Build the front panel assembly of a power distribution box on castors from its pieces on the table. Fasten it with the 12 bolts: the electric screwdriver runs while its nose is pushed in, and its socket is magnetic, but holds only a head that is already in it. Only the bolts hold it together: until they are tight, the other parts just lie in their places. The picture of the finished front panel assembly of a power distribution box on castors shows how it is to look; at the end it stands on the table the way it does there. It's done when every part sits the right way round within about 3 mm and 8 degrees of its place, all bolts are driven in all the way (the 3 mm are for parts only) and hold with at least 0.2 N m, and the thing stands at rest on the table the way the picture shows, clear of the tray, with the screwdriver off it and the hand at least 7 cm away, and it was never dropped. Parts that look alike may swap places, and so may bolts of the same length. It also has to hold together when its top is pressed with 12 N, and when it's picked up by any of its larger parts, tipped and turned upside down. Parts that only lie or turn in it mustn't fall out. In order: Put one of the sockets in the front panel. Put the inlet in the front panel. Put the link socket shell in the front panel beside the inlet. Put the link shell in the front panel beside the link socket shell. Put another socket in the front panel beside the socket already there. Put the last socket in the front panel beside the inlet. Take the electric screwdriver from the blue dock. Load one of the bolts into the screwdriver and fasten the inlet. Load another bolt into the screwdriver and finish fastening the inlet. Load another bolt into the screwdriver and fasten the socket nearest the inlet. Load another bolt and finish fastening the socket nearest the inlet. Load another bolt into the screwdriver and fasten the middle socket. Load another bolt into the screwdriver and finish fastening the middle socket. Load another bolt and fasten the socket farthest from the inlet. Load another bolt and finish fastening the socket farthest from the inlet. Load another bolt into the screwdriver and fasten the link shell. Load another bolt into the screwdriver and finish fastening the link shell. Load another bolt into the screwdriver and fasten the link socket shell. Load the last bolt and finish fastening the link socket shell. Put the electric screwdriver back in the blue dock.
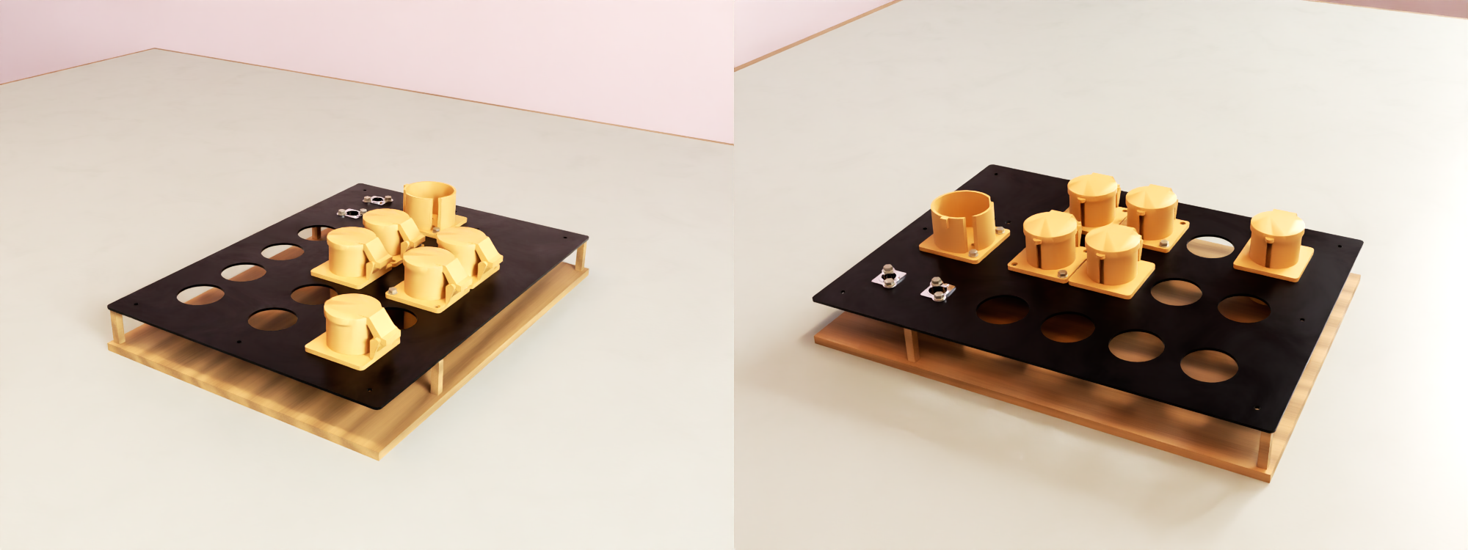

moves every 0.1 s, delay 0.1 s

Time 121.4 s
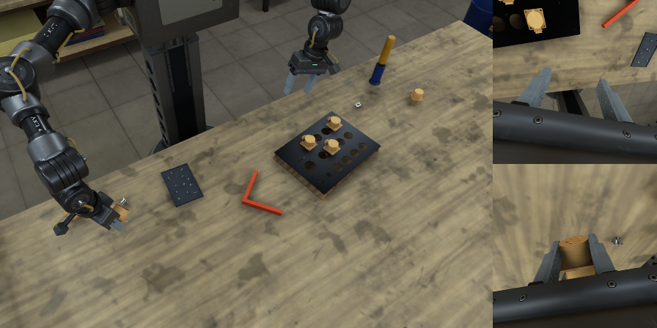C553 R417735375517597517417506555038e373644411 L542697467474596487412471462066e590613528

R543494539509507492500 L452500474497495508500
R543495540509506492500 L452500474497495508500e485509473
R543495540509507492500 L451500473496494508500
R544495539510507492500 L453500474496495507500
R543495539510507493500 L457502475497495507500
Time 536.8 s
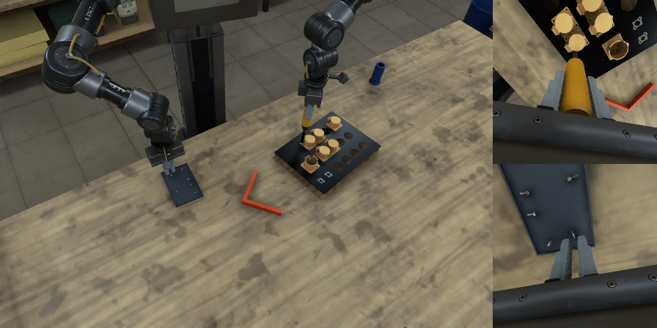C553 R443756433500600500414500450010e393650435 L556715463500600500489500401030e593615500

R500508500
R500506500
R500505500
R500505501
hold
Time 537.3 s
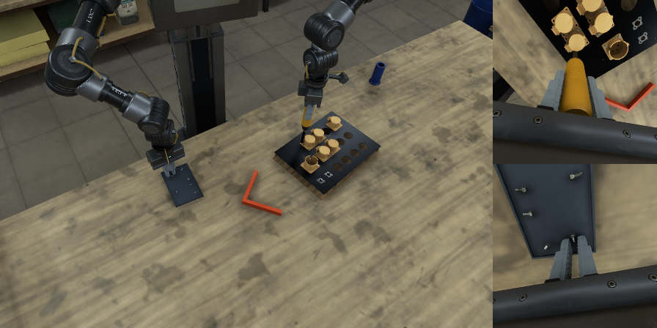C553 R443760433501600500416500446010e394653435 L556715463500600500489500401030e593615500

hold
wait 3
R500502500500500500490
hold
hold
hold
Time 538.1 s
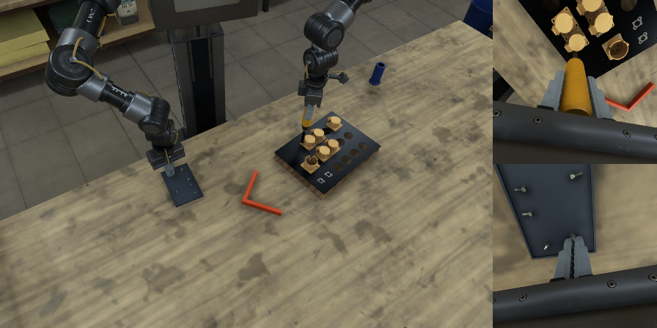C553 R443760433500600500416500446002e394653435 L556715463500600500489500401030e593615500

hold
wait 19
R500498500 L500504500
R500493500 L500505500
R501483500 L500505500
R503475500499499499500e498480497 L500505501
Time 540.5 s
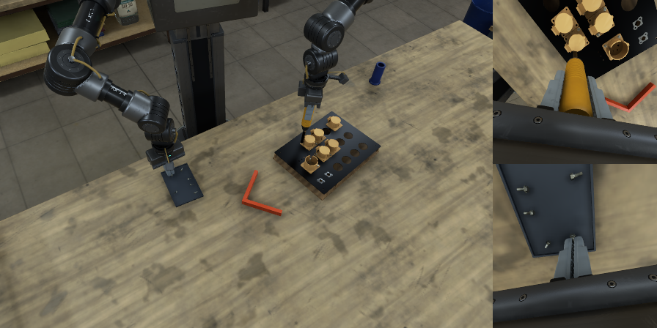C553 R443758434500600500416500446001e394652435 L556715463500600500489500401030e593615500

R513473500496498496500 L500505501
R524479501493497492500 L500505501
R534486501490496488500
R538492501488495486500 L500505500
R540494502487495486500 L500505500
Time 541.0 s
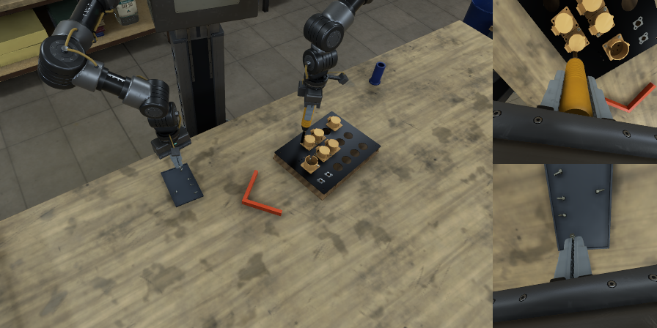C553 R453748434512599489419504442001e393646434 L556716463500600500489500401030e593616500

R541494502486495485500
R541495502486494485500
R540495502486494485500
R541495502486494485500e501521504 L500505501
R541495503486495485500
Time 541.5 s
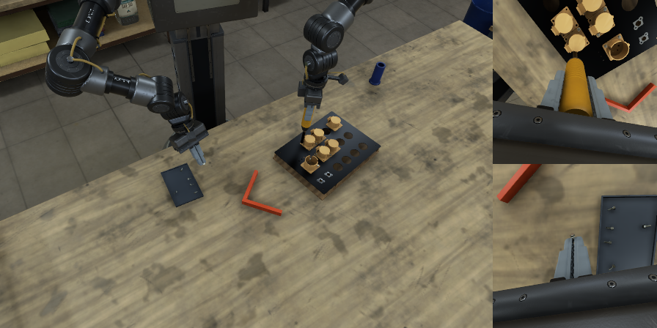C553 R473745434537588469426508433001e394653435 L556716463500600500489500401030e593616500

R540494503486495485500
R539494503487495485500 L500505500
R539493503486494485500 L500505500
R539493503486494485500e508531510
R539493503486495485500 L500505501
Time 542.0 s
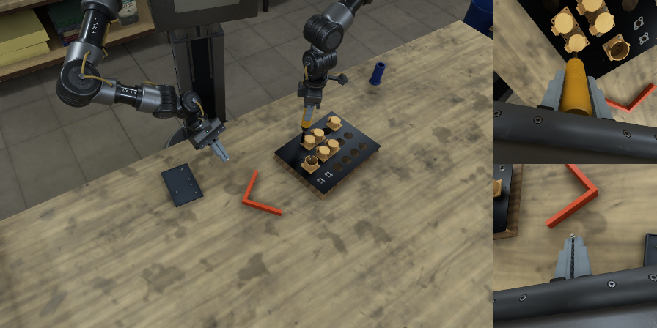C553 R492742436559567455434508425001e395667438 L556716463500600500489500401030e593616500

R540492504486495484500
R539491504485494485500 L501505500
R539491503485494485500
R539491503485495485500 L500505500
R538492505486495485500e525534522
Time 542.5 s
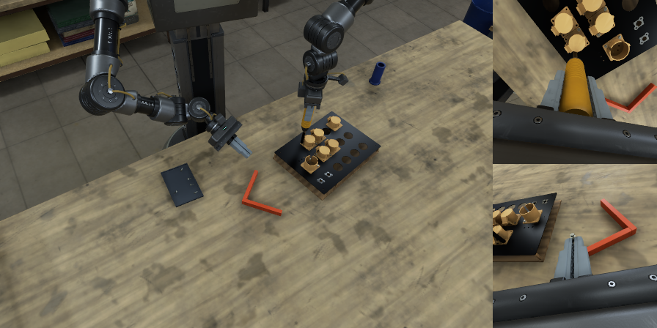C553 R512738437577539449443504418001e405681444 L556716463500600500489500401030e593616500

R531493505488496487500 L500505501
R522495503491497490500
R513497501495498495500
R506500500498499498500
hold
